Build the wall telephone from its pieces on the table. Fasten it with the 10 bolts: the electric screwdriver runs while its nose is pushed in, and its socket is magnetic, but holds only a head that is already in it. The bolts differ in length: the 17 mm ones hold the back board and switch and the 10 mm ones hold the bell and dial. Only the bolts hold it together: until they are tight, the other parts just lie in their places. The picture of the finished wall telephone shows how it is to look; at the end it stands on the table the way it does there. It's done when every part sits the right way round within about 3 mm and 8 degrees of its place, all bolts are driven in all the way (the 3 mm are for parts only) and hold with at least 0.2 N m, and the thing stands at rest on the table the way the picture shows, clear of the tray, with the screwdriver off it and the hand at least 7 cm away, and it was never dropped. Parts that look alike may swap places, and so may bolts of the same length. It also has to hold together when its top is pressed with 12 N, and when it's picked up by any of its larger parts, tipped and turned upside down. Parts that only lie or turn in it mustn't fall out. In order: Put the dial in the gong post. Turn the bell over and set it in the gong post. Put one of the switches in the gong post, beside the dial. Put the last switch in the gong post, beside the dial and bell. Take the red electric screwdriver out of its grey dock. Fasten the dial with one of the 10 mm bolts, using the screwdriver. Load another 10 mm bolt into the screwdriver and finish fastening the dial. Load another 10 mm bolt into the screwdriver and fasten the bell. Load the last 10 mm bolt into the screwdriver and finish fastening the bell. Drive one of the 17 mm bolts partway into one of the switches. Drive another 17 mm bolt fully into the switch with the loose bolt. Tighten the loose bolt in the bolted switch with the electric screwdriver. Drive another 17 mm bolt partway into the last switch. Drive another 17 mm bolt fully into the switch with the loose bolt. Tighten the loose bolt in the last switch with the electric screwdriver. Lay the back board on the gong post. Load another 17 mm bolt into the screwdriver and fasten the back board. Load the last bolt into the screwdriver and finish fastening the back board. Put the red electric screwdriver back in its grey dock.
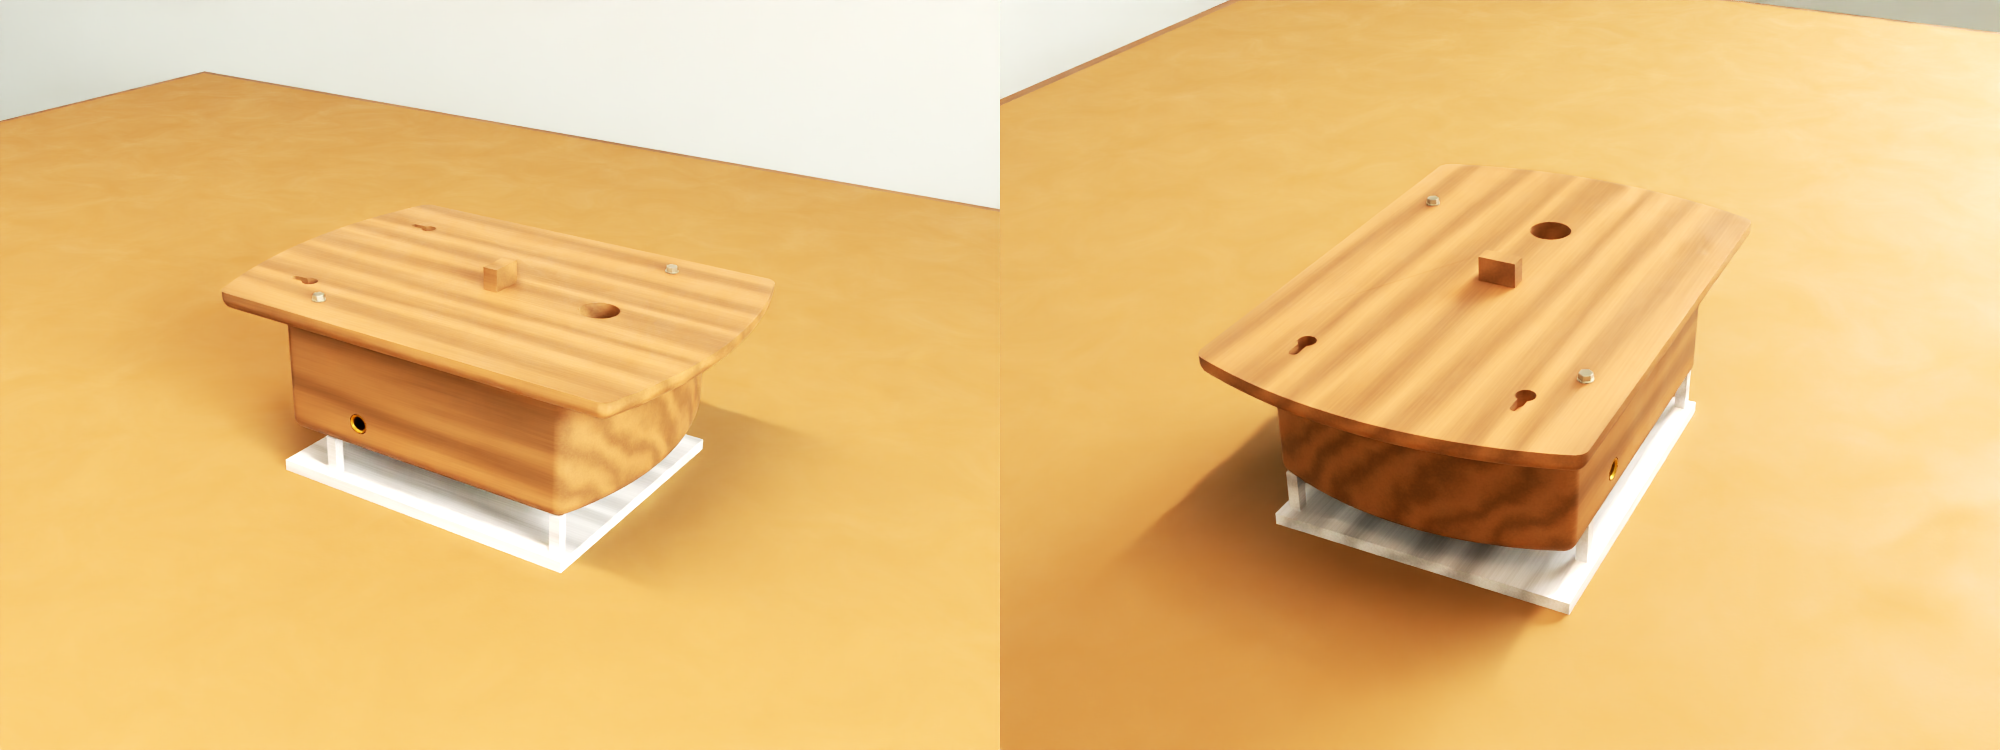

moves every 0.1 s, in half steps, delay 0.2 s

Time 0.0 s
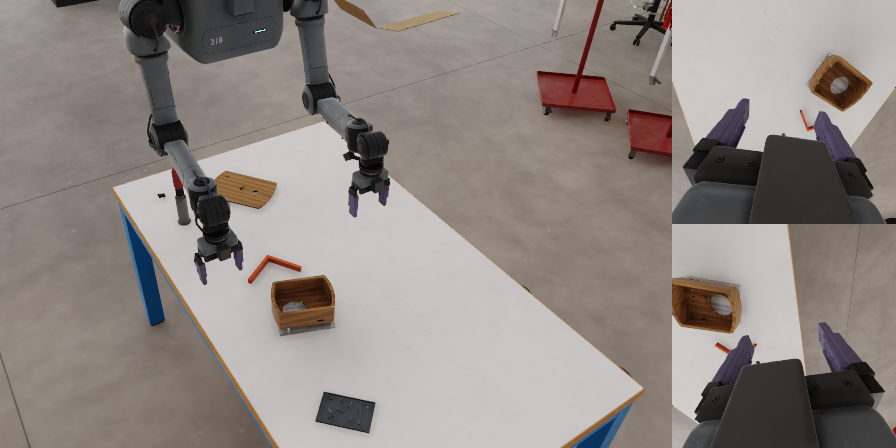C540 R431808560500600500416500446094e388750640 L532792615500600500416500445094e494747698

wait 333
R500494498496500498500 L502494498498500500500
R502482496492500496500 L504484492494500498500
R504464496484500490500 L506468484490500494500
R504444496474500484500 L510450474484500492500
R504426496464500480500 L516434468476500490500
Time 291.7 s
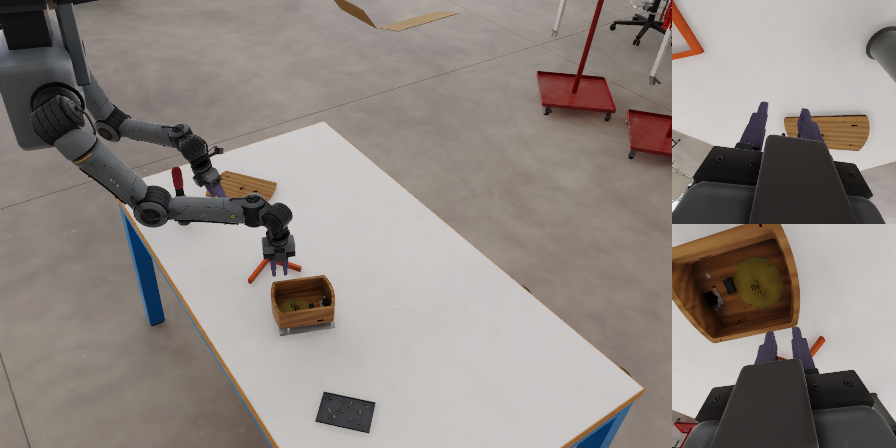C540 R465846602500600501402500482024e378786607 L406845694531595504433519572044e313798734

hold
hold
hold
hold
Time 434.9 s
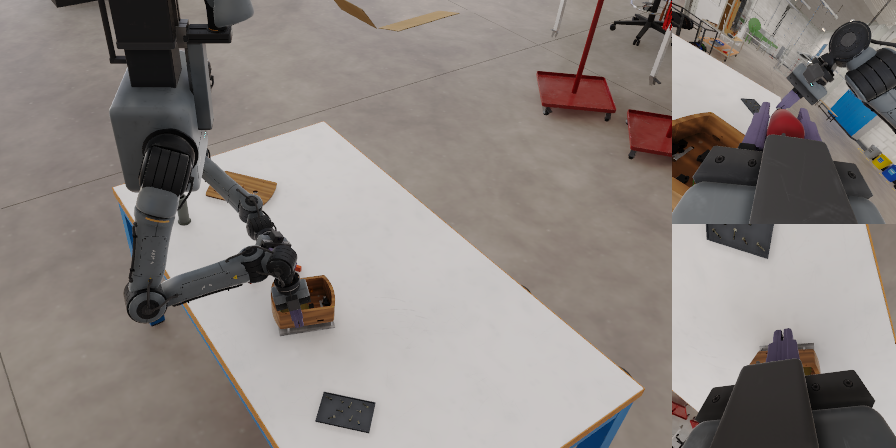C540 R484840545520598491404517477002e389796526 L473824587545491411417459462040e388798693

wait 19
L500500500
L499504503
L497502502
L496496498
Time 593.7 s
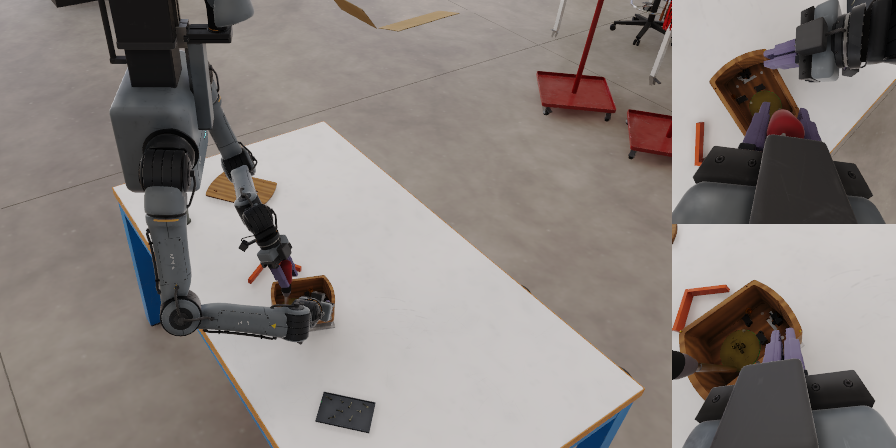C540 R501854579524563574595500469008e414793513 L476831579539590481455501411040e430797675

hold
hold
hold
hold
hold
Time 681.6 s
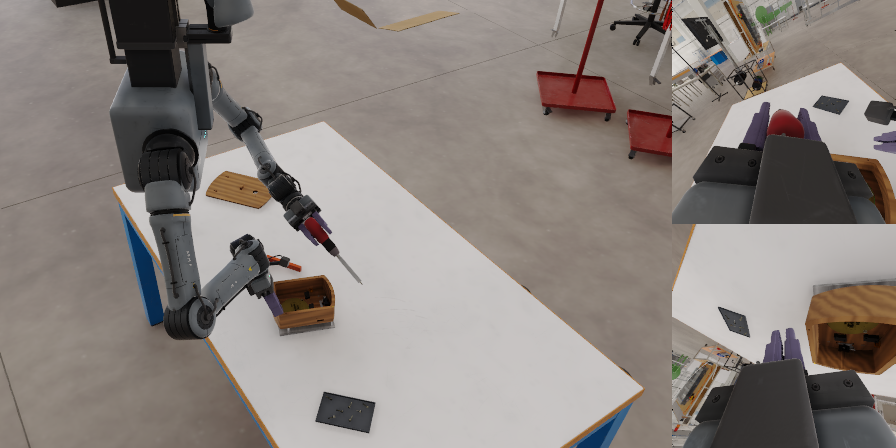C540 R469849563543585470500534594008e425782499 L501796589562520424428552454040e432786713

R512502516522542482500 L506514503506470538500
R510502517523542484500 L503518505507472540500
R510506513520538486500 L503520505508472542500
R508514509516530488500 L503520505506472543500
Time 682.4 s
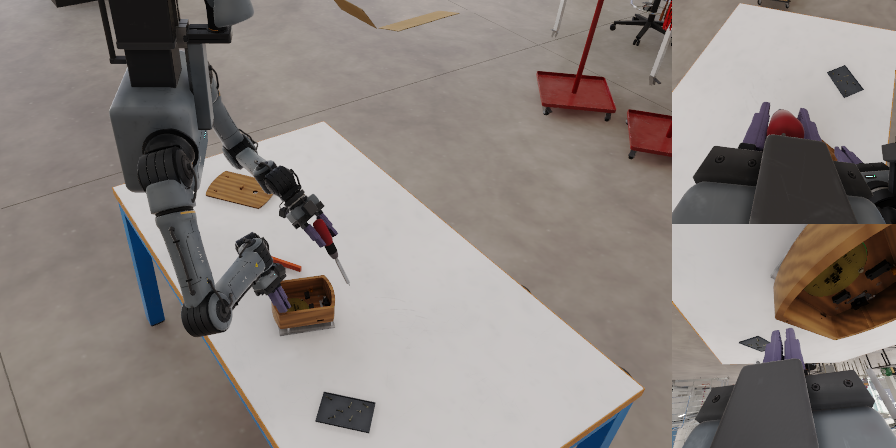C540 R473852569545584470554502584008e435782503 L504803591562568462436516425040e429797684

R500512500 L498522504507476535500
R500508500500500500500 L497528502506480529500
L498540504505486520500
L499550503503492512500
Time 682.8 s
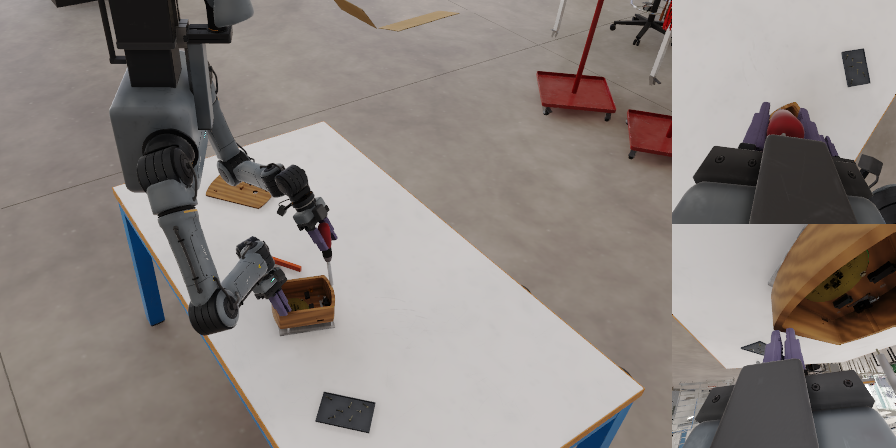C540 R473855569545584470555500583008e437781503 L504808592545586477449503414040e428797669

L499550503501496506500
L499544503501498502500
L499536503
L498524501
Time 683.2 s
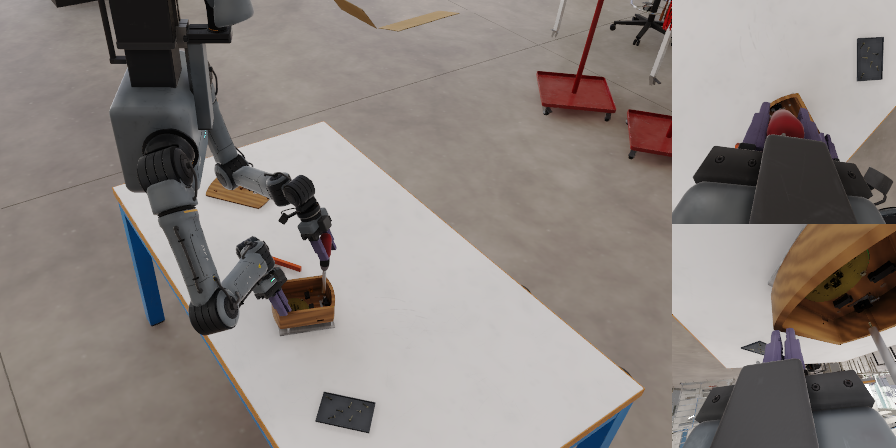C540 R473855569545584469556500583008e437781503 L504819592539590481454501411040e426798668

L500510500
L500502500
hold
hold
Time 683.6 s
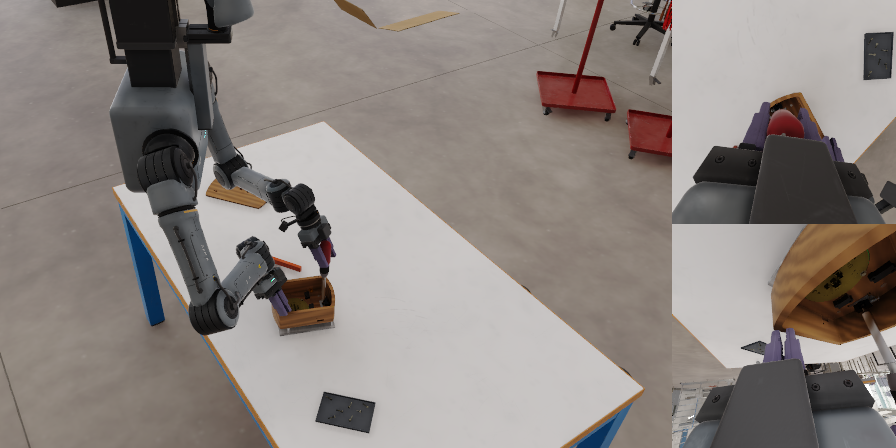C540 R473855569545584469556500583008e437781503 L504824592539590481455501411040e425798669

hold
hold
hold
hold
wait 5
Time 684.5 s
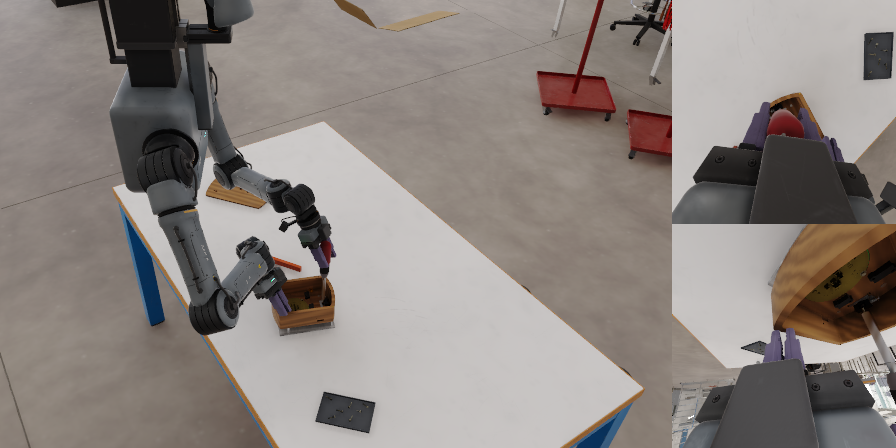C540 R473855569545584469556500583008e437781503 L504823592539590481455501411040e425798669

hold
hold
hold
hold
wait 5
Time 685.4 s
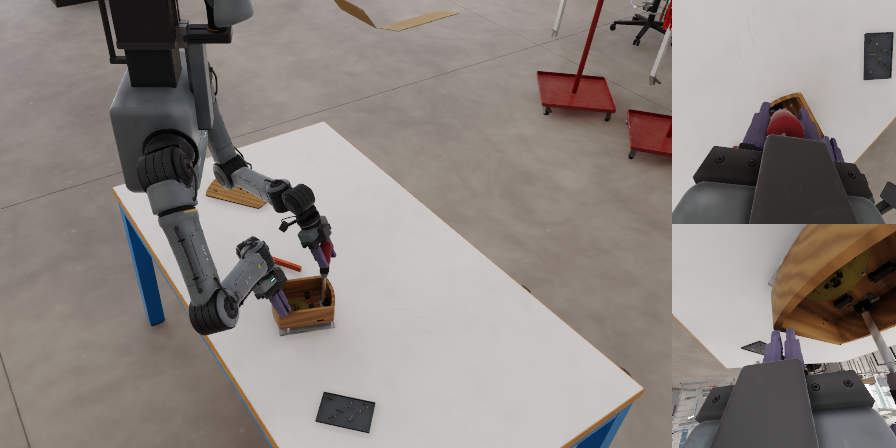C540 R473855569545584469556500583008e437781503 L504823592539590481455501411040e425798669

hold
hold
hold
hold
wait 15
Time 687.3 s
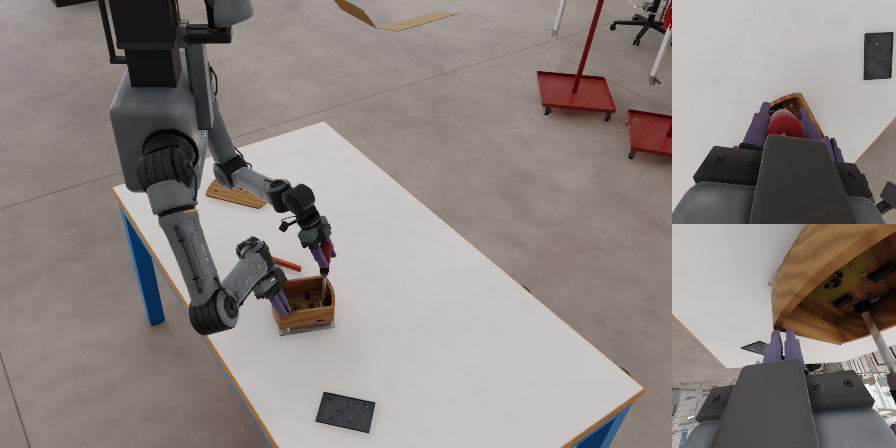C540 R473855569545584469556500583008e437781503 L504823592539590481455501411040e425798669

hold
hold
hold
hold
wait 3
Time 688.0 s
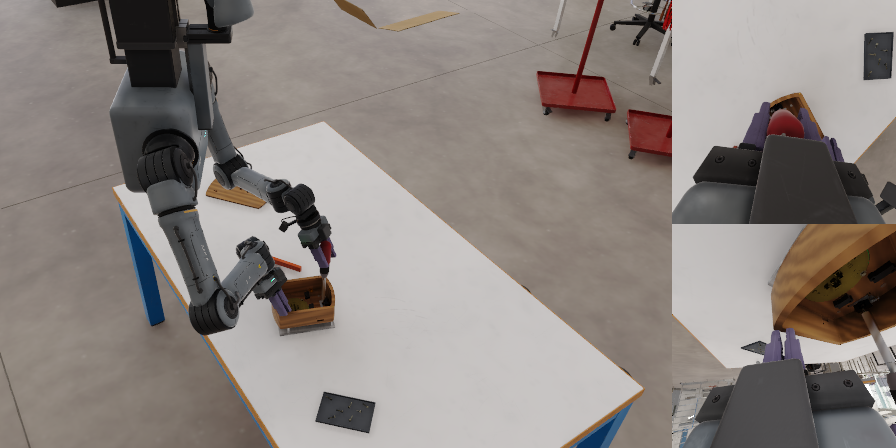C540 R473855569545584469556500583008e437781503 L504823592539590481455501411040e425798669

hold
hold
hold
hold
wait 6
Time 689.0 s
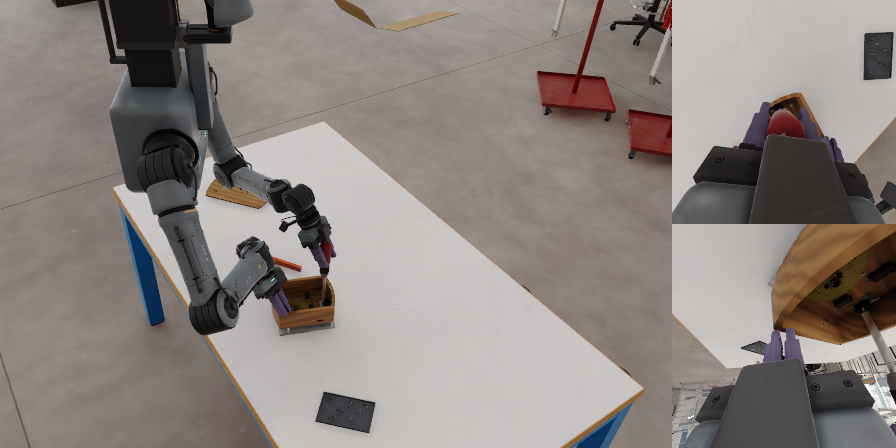C540 R473855569545584469556500583008e437781503 L504823592539590481455501411040e425798669

hold
hold
hold
hold
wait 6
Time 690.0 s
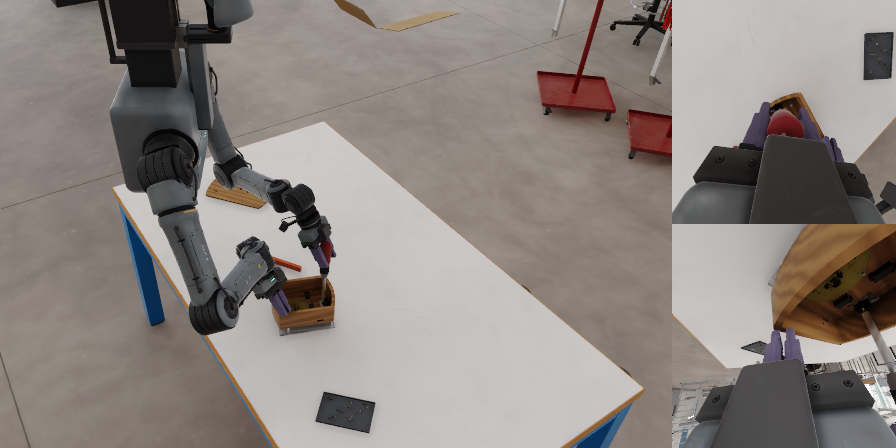C540 R473855569545584469556500583008e437781503 L504823592539590481455501411040e425798669

hold
hold
hold
hold
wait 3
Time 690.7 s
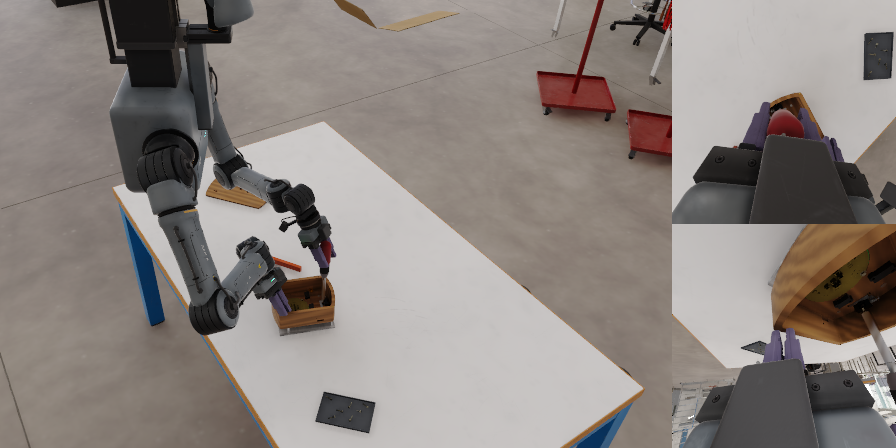C540 R473855569545584469556500583008e437781503 L504823592539590481455501411040e425798669

hold
hold
hold
hold
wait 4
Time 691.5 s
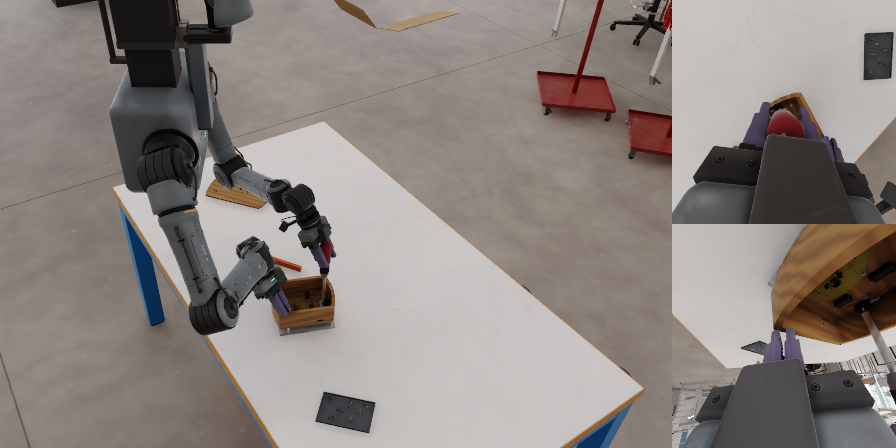C540 R473855569545584469556500583008e437781503 L504823592539590481455501411040e425798669

hold
hold
hold
hold
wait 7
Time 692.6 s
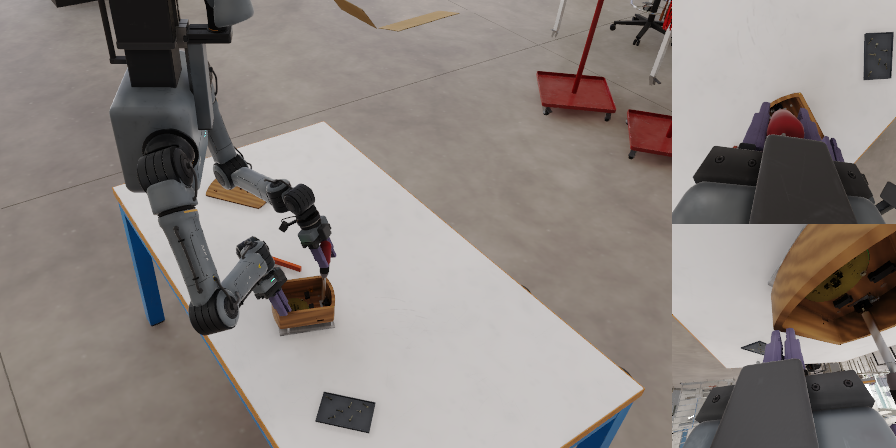C540 R473855569545584469556500583008e437781503 L504823592539590481455501411040e425798669

hold
hold
hold
hold
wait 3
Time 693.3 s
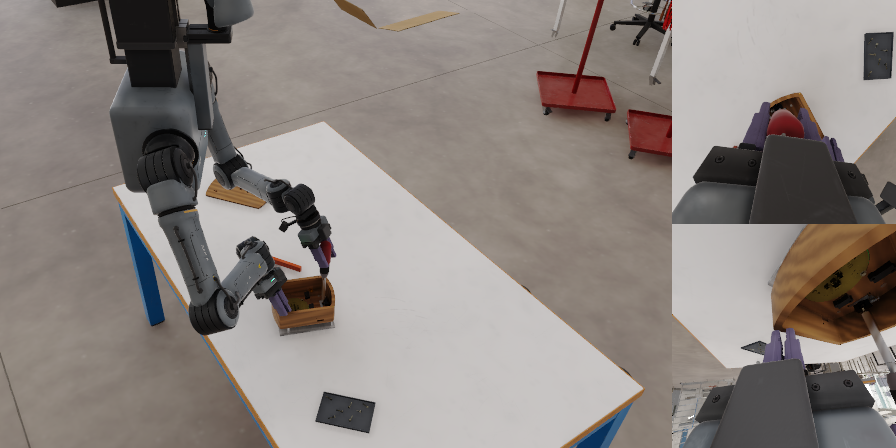C540 R473855569545584469556500583008e437781503 L504823592539590481455501411040e425798669

hold
hold
hold
hold
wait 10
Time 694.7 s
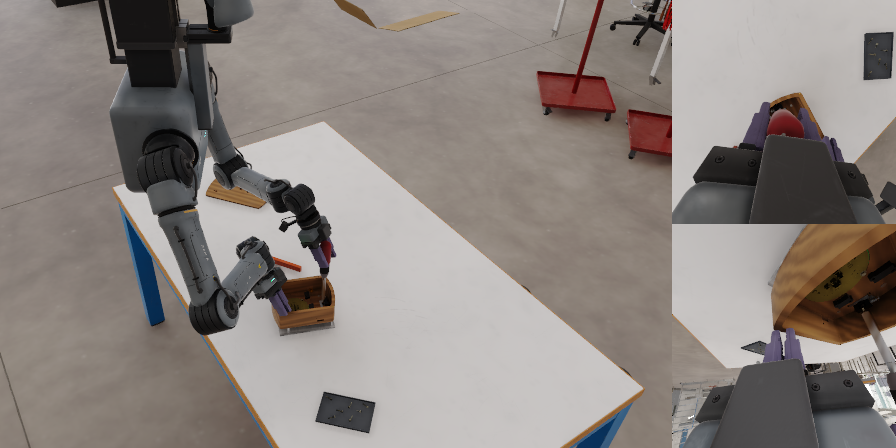C540 R473855569545584469556500583008e437781503 L504823592539590481455501411040e425798669

hold
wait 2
L500502500
L500508500
L498510501
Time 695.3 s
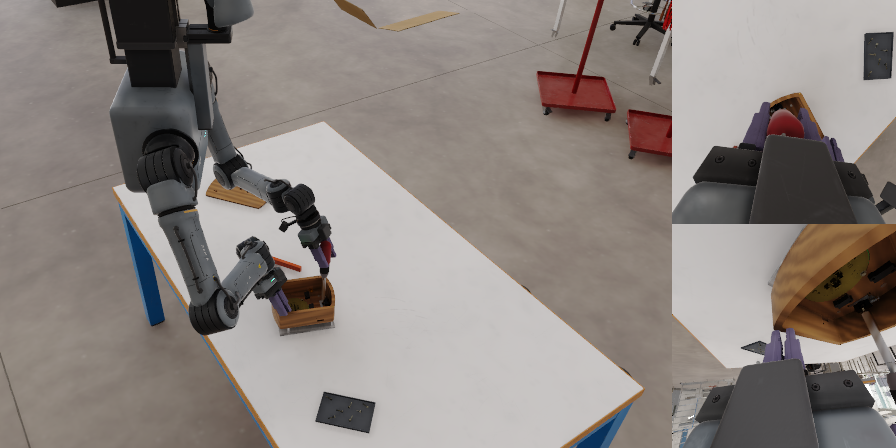C540 R473855569545584469556500583008e437781503 L504824592539590481455501411040e425798669

L498508501
L500506500
L499504498
L499504498
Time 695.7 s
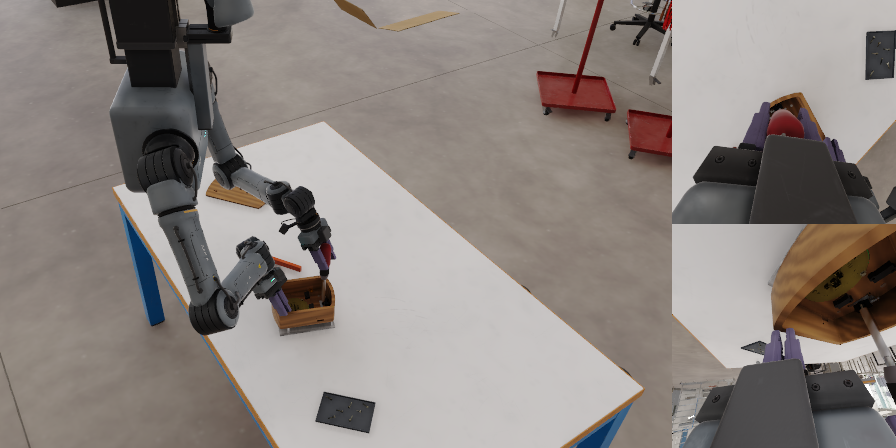C540 R473855569545584469556500583008e437781503 L504826592539590481455501411040e425799669

L500504500
L499504503
L499506503
L499508503
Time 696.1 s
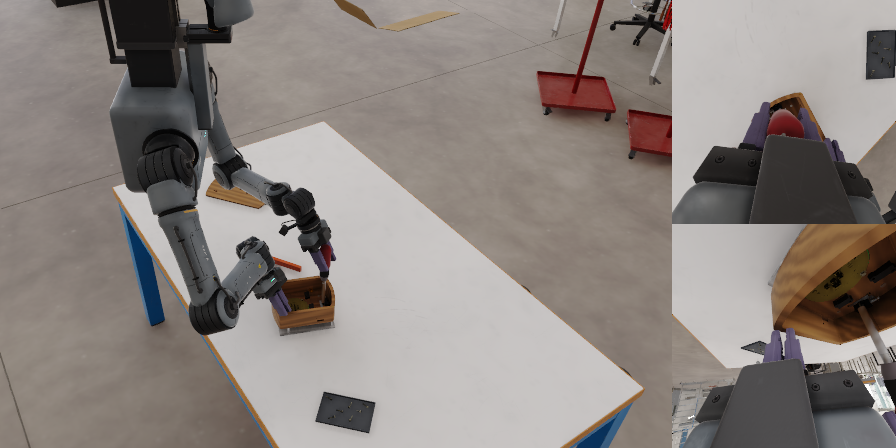C540 R473855569545584469556500583008e437781503 L504827592539590481455501411040e425799669

hold
hold
hold
hold
hold
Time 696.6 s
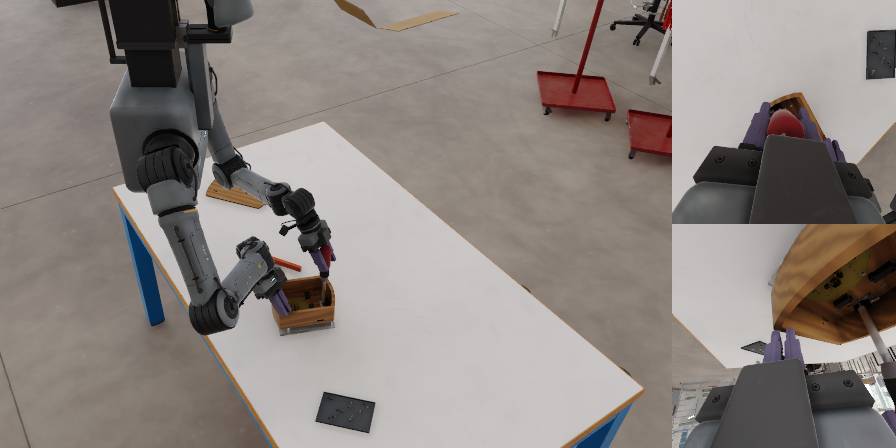C540 R473855569545584469556500583008e437781503 L504827592539590481455501411040e424799669

hold
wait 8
L499502503
L499498503
L498498504
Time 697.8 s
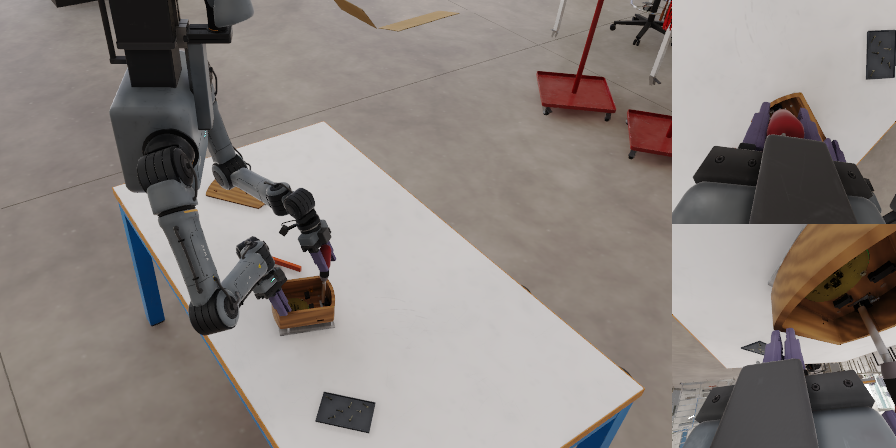C540 R473855569545584469556500583008e437781503 L504827592539590481455501411040e424799669

hold
hold
L502498499
L503498501
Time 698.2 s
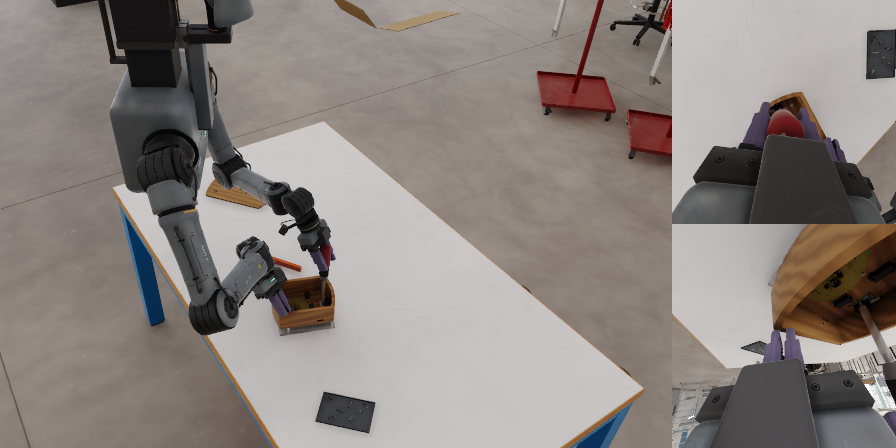C540 R473855569545584469556500583008e437781503 L503827592539590481455501411040e424799669

L502498503
L499500503
L496500498
L498500497
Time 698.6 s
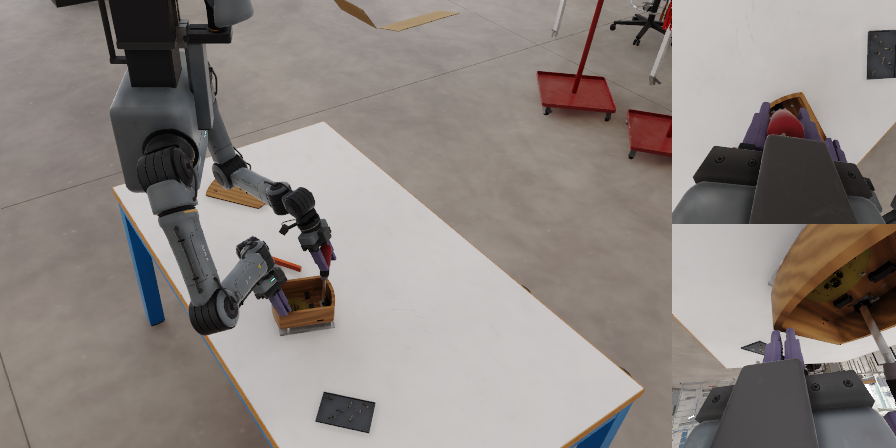C540 R473855569545584469556500583008e437781503 L504827593539590481455501411040e424799669

L504500500
L502500503
L495498503
L496498500
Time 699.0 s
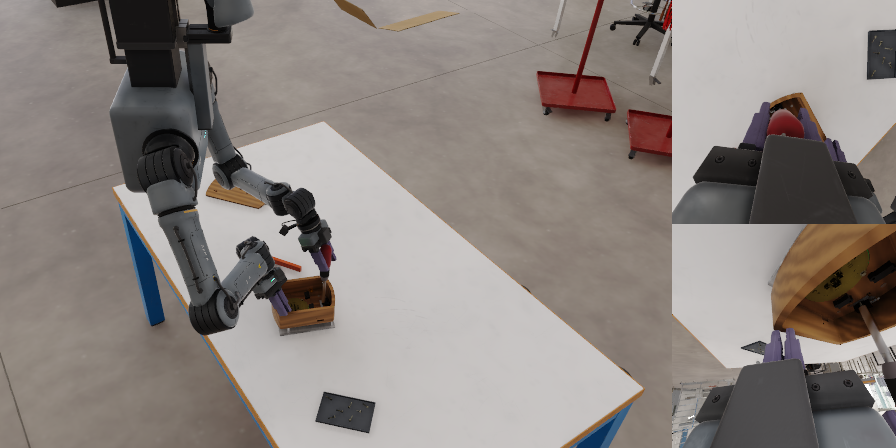C540 R473855569545584469556500583008e437781503 L504827592539590481455501411040e424799669

L502498496
L504500500
L501500506
L496498505
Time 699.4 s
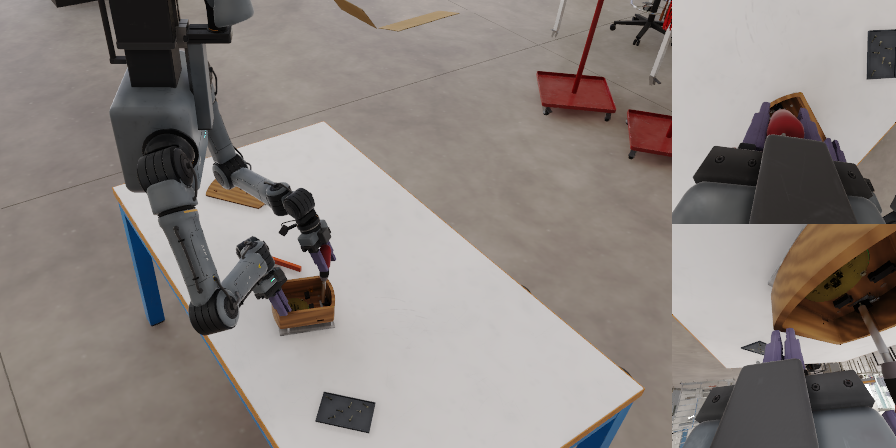C540 R473855569545584469556500583008e437781503 L504827592539590481455501411040e425799669

L495498499
L501500497
L505500501
L502498503
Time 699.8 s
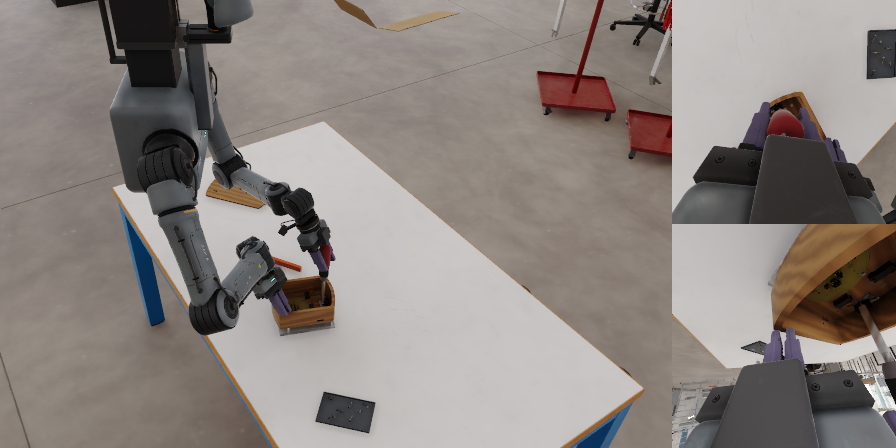C540 R473855569545584469556500583008e437781503 L504827592539590481455501411040e425799669

L493498504
L495500503
L500502500
L504502500
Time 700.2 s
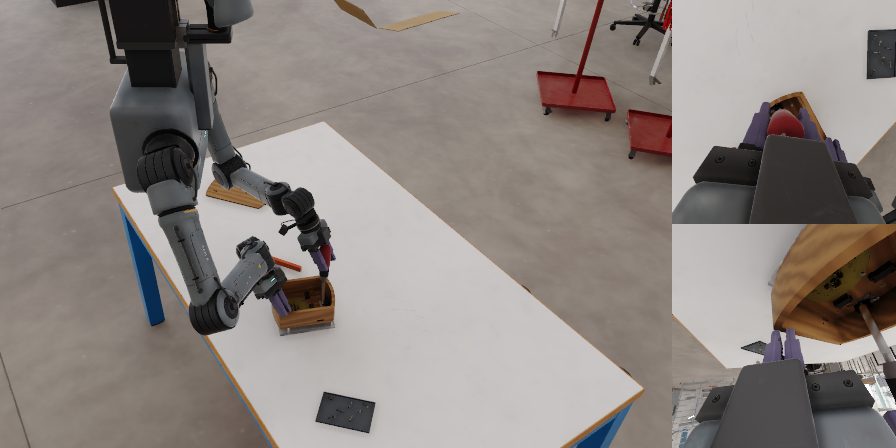C540 R473855569545584469556500583008e437781503 L503827593539590481455501411040e424799670

hold
hold
hold
hold
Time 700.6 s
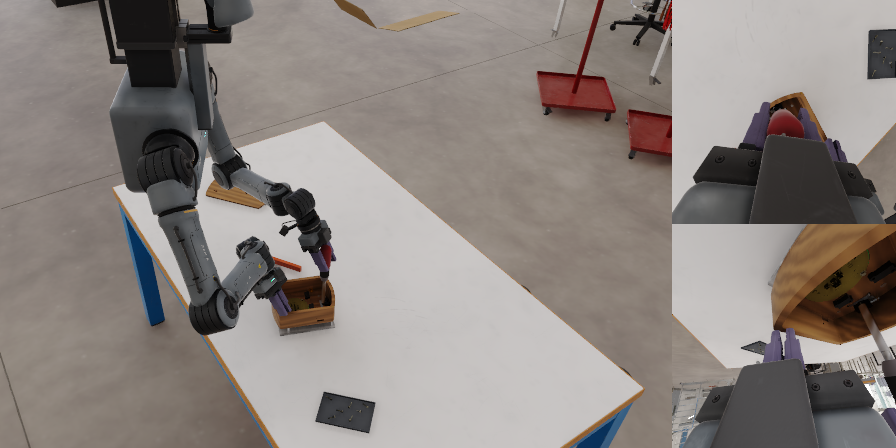C540 R473855569545584469556500583008e437781503 L504828592539590481455501411040e424799669

hold
hold
hold
hold
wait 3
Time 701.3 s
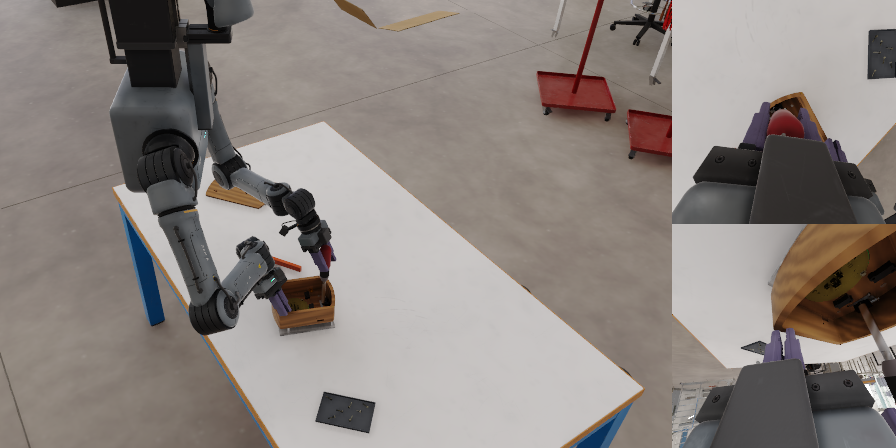C540 R473855569545584469556500583008e437781503 L504828593539590481455501411040e424799669

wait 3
L500502500
L500506500
L499508498
L499510498
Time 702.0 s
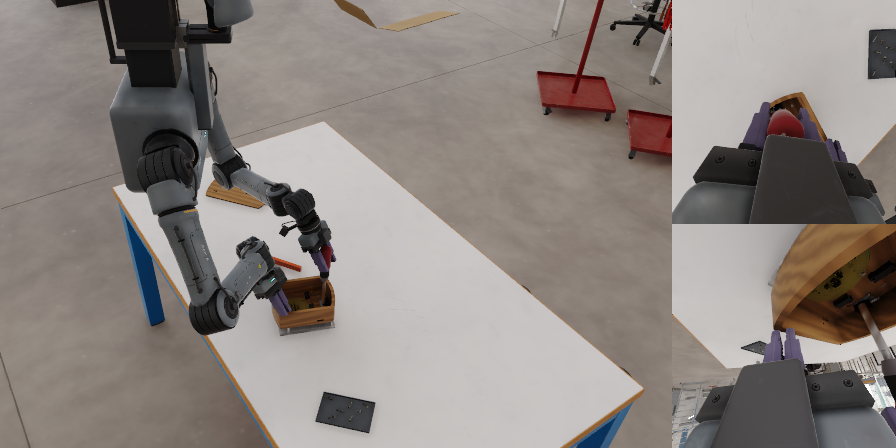C540 R473855569545584469556500583008e437781503 L504828592539590481455501411040e424799669

L498512501
L498512501
hold
L498510501
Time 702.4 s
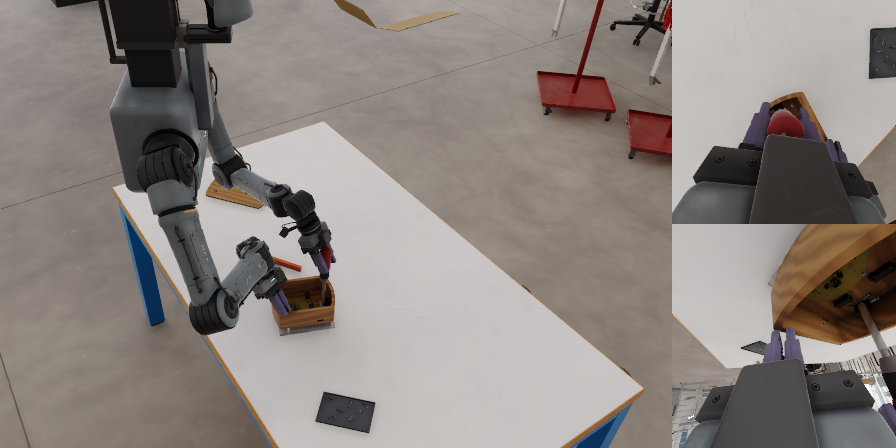C540 R473855569545584469556500583008e437781503 L504829592539590482455501411040e424799669

hold
L498510501
hold
hold
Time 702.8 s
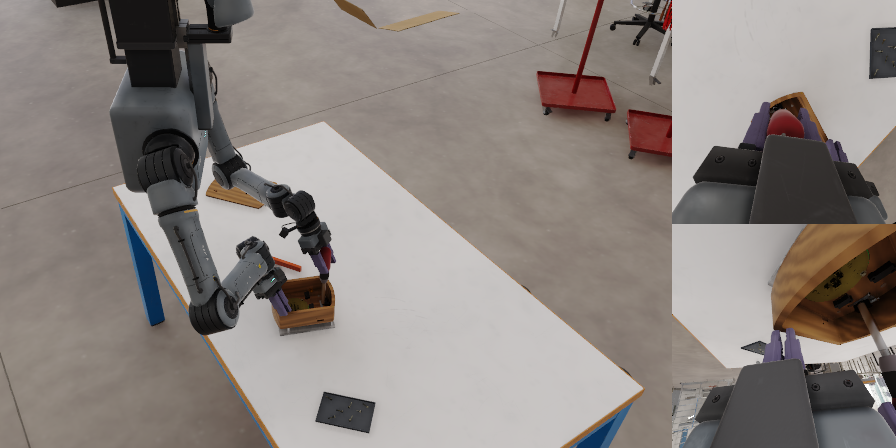C540 R473855569545584469556500583008e437781503 L504829592539590482455501411040e424799669

L498510501
hold
hold
L498510501
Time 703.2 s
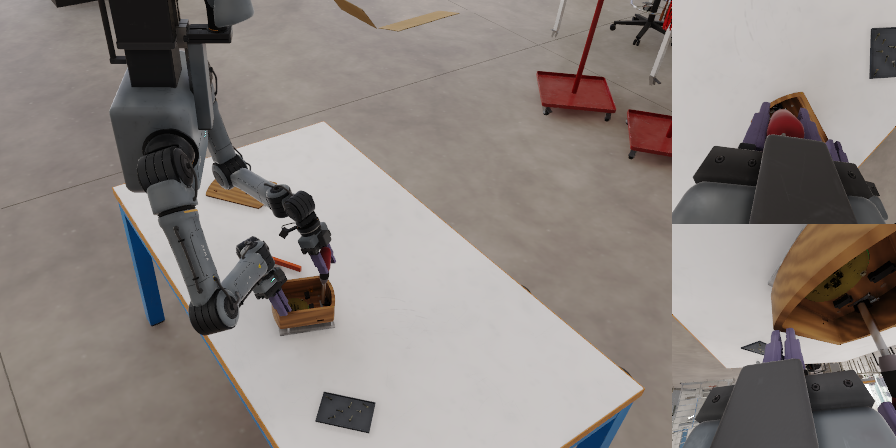C540 R473855569545584469556500583008e437781503 L504829592539590481455501411040e424799669

hold
hold
hold
L498510501
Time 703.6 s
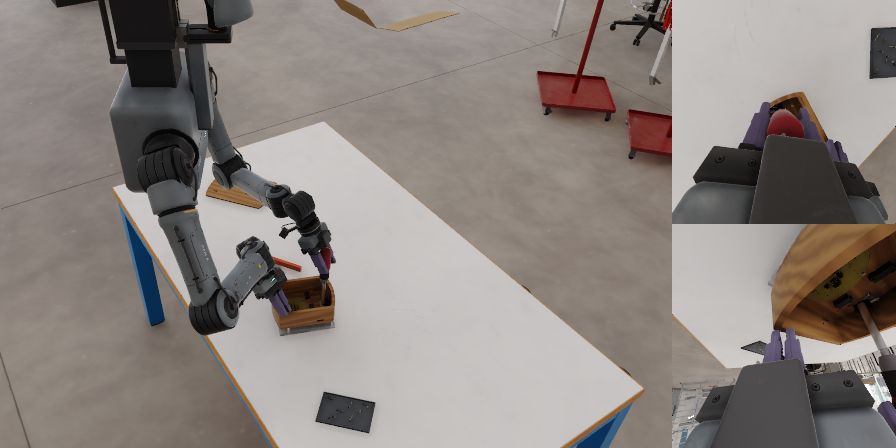C540 R473855569545584469556500583008e437781503 L504829592539590481455501411040e424799669

hold
hold
L500512500
hold
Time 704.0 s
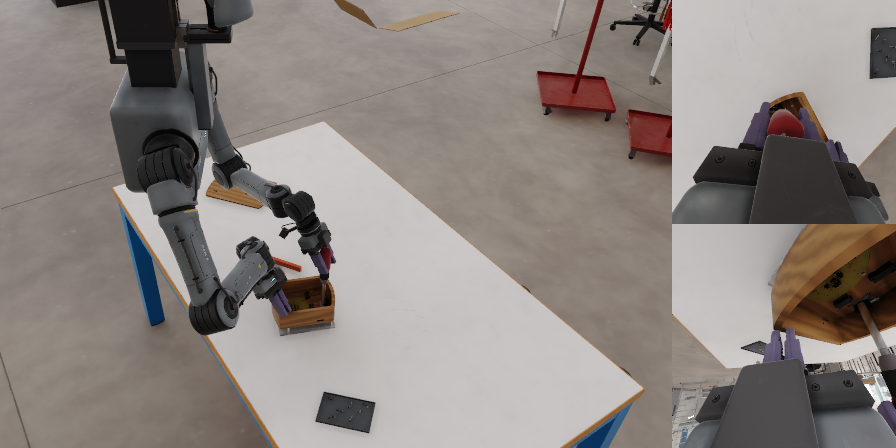C540 R473855569545584469556500583008e437781503 L504830592539590481455501411040e424799669

hold
hold
hold
L499510503
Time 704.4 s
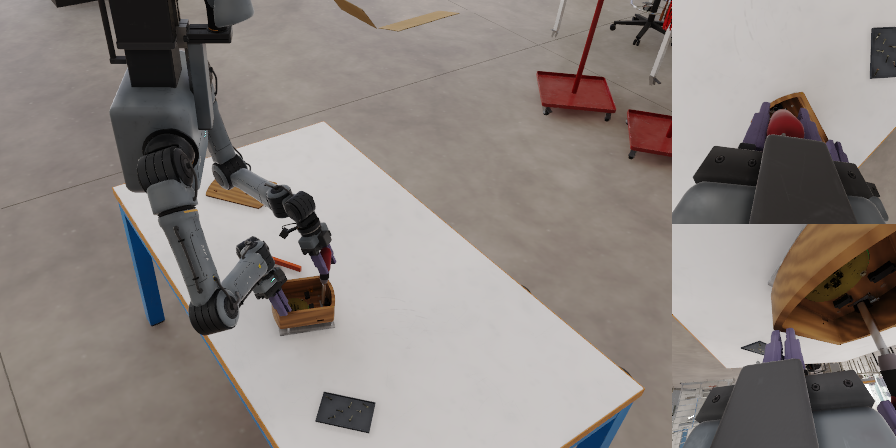C540 R473855569545584469556500583008e437781503 L504830592538590482455501411040e424799669

hold
hold
hold
L498510501
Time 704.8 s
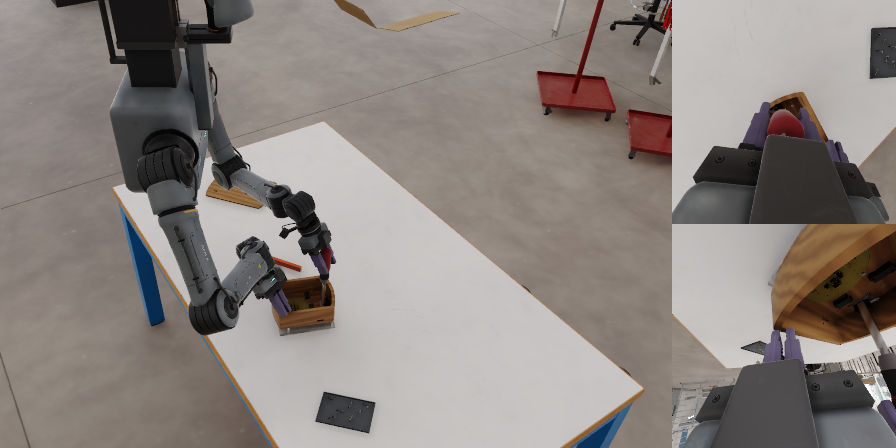C540 R473855569545584469556500583008e437781503 L504830592538590481455501411040e424799669

hold
hold
hold
L498512501
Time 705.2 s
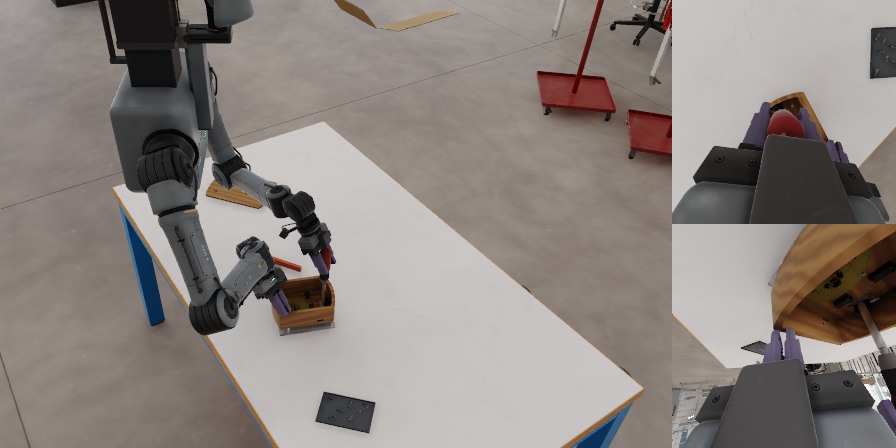C540 R473855569545584469556500583008e437781503 L504830592539590481455501411040e424799669

hold
hold
hold
hold
